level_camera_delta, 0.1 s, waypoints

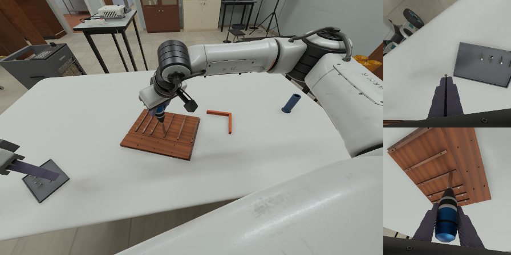R -130 331 364, -37 84 39, -72 0 -69, 37. L -455 420 147, 20 98 5, -95 18 24, 2. Base. Head -20 50. Camera 492, 0 77 64, 100 0 0

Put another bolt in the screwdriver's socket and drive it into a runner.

R500504501500500500490 L518498509499485489498 B500500500 E501501
